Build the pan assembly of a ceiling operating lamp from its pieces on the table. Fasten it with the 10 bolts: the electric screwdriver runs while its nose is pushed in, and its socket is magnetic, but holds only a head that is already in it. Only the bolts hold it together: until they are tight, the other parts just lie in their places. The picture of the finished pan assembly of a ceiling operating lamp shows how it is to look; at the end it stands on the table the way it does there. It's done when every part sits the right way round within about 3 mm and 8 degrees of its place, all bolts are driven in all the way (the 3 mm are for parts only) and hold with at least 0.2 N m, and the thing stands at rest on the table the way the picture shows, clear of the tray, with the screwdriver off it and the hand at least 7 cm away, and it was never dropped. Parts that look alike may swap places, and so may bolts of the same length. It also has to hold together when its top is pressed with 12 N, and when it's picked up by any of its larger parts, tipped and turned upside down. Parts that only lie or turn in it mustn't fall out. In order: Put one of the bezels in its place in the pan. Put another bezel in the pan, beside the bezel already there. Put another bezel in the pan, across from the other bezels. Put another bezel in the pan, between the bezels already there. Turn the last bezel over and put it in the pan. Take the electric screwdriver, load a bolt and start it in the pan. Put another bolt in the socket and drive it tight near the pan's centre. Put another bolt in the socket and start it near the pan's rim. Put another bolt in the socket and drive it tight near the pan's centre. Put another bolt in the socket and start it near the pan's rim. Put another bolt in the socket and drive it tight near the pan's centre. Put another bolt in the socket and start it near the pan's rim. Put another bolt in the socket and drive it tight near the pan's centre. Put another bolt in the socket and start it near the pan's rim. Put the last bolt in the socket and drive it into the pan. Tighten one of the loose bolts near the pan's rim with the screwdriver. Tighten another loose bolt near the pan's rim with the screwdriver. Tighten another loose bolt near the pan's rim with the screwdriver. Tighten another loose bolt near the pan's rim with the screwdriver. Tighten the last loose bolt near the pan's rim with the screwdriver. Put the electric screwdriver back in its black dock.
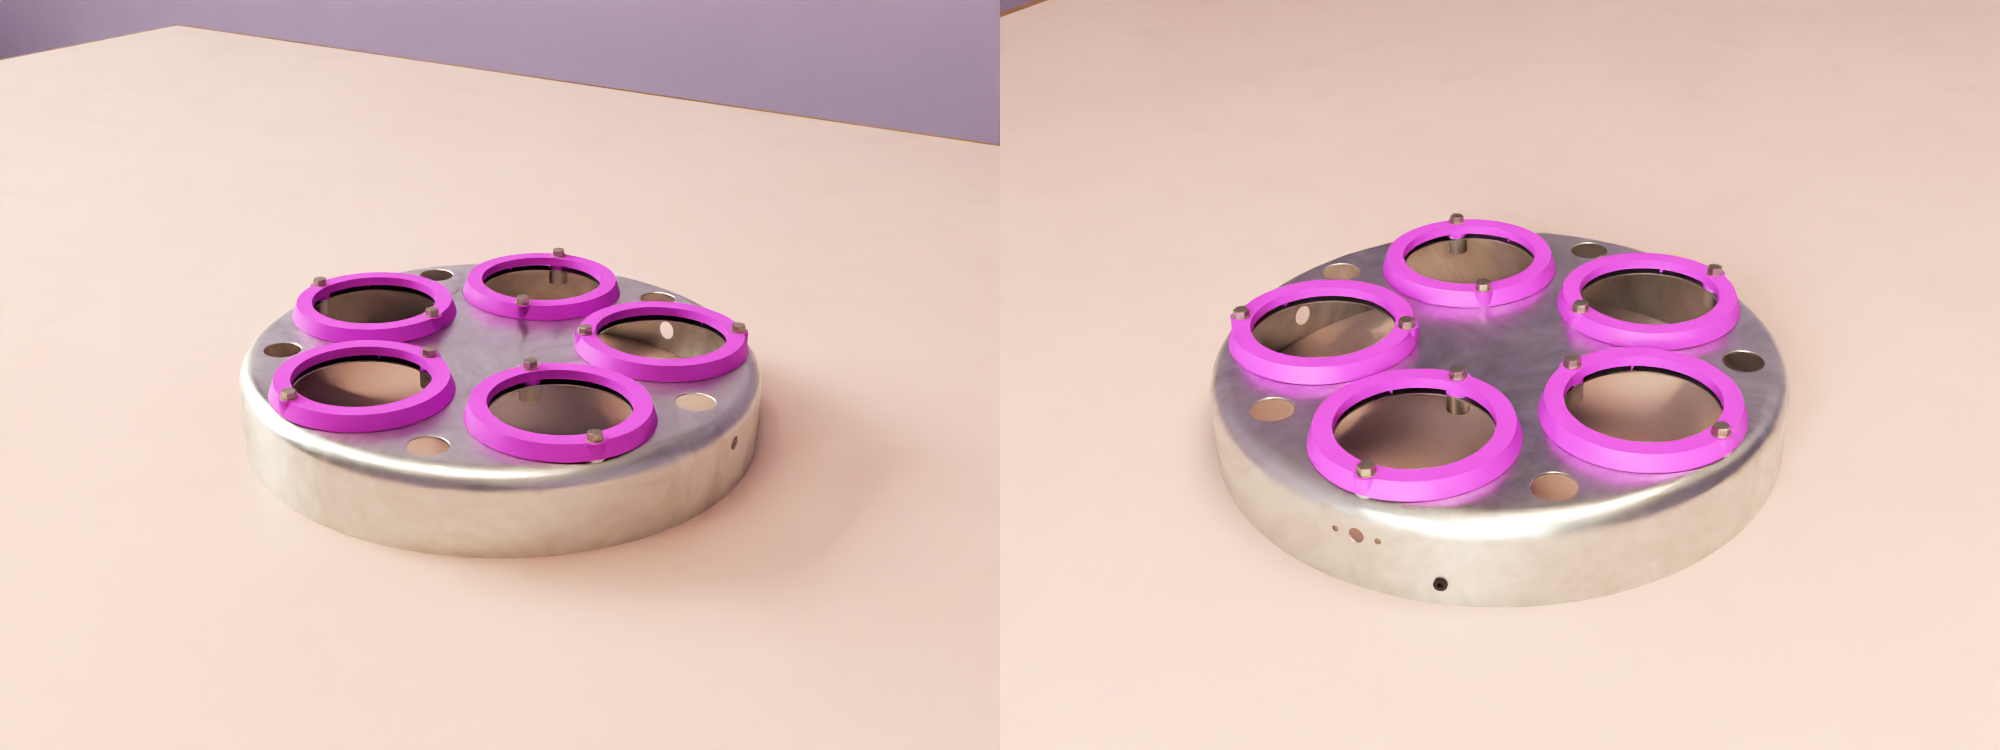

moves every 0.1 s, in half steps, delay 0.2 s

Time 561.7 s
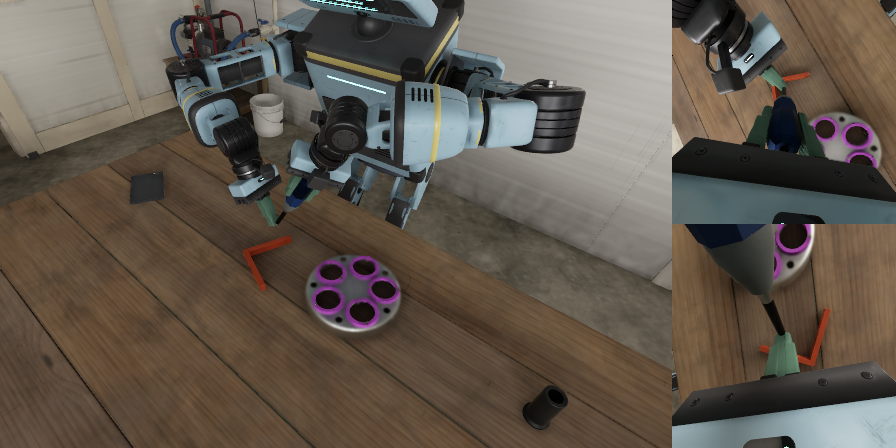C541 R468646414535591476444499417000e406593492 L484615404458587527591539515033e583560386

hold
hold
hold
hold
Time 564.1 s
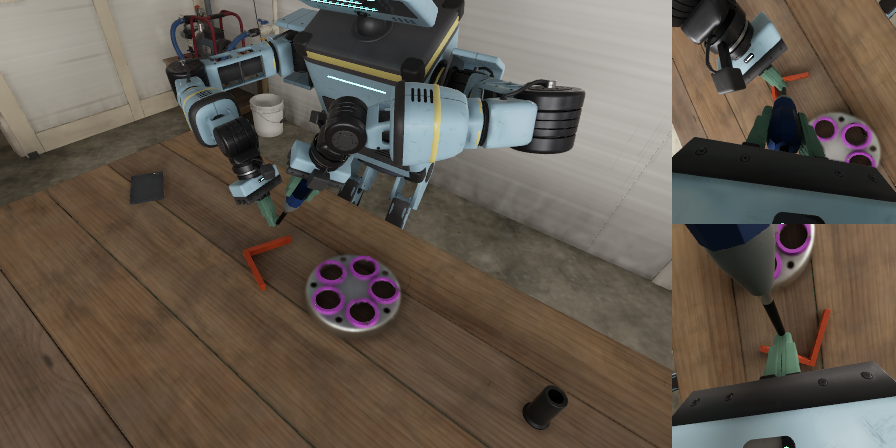C541 R468646414535591476444499417006e406593491 L484616404458587527591539515033e583560386

R500498500 L502496501
R498494501 L504494499
R493488504 L513492499499500498500
R484484512502504499500 L527494501496498493500
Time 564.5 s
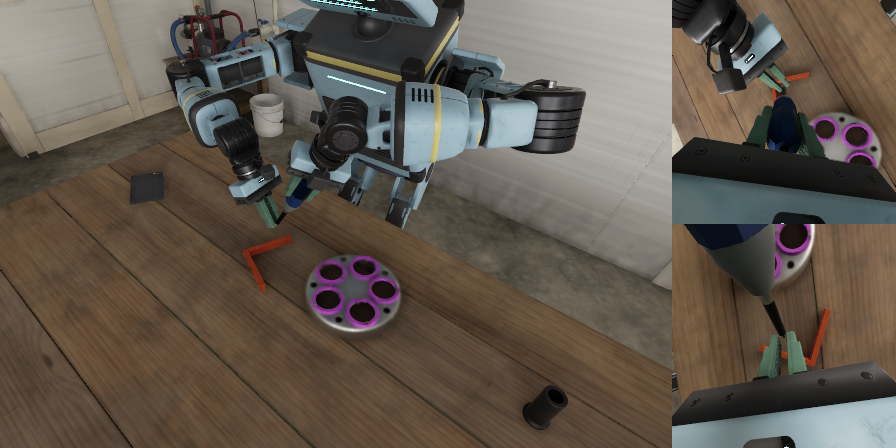C541 R468646414535591476444500417010e406593491 L484615404458587527591539515033e583560386

R474482522507508498500 L543498503493496488500
R458484534511514497500 L565502505490496481500
R445490546516522496503e474484551 L583510507488496474500
R432500557520528493500 L596518511483494469500
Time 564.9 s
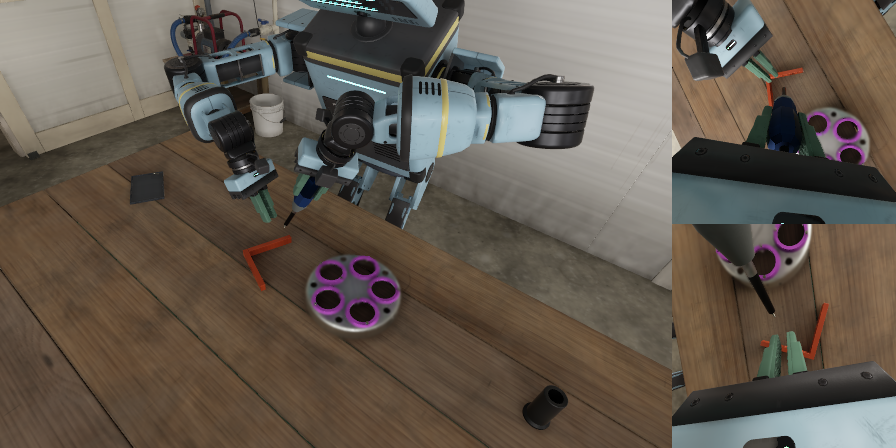C541 R465643417535591477442502419010e404592495 L489615404462590523593535515033e587558387

R423508565522532493496 L604524515482492466500
R420516570526536494500 L600530514483492469500
R418514568528538495500 L586528510484494473500
R416518569528538495500 L566528509487496478500e512508501
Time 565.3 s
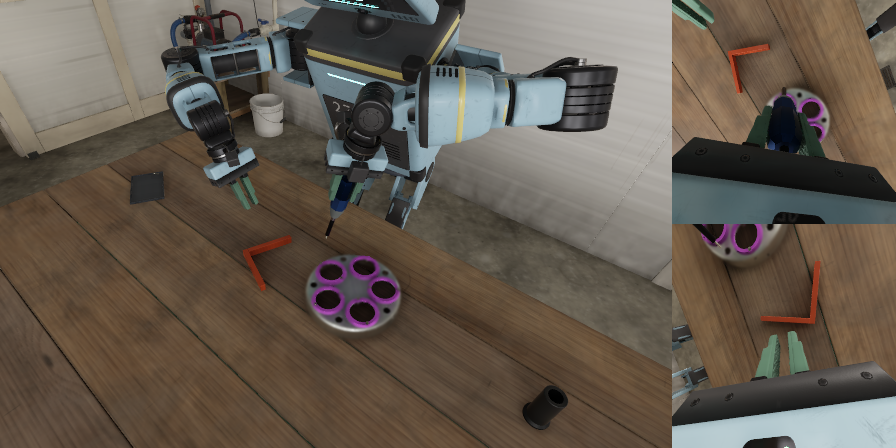C541 R451643428535592483427515433011e398590508 L509619406482598511597516516033e594552389

R416520569528538495500e485492566 L546528506490496483500
R416518569528538497500 L526524505
R418514568527538499500 L512518503499500496500
R418518569527538499500 L504516501501500498500
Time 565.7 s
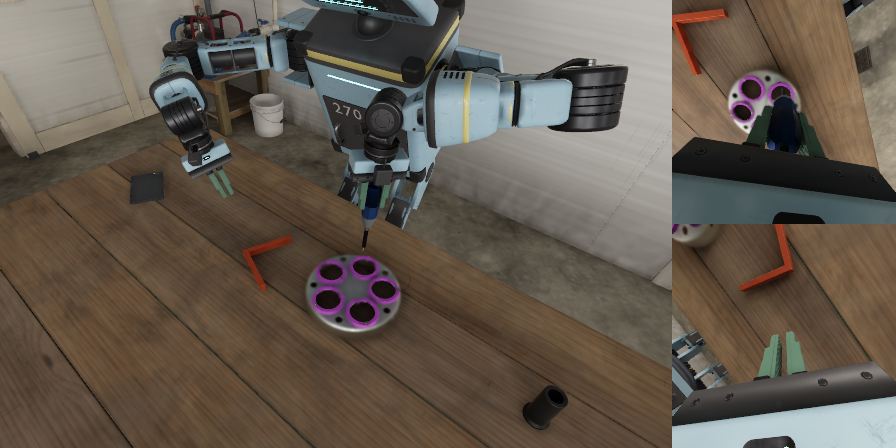C541 R433647444535593492413530461008e394589522 L524625408498600501598501519033e598553390

R416516567527538501500 L500508500
R416516569527538501500
R415516571528538503500 L500500500
R415516571528536503500e500492531
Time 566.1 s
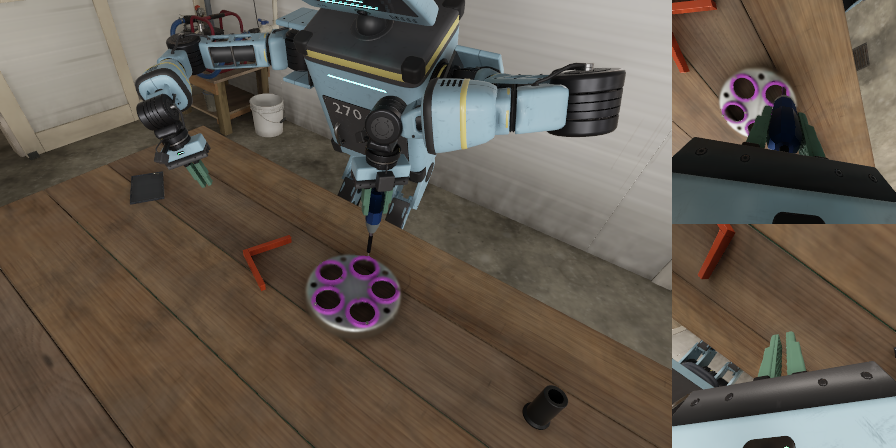C541 R415650458535594500406535494008e393589535 L526629408500600500598500520033e598554389

R418516569528536505500
R416516567528538505500
R416518569527538507500
R416518569527538507500
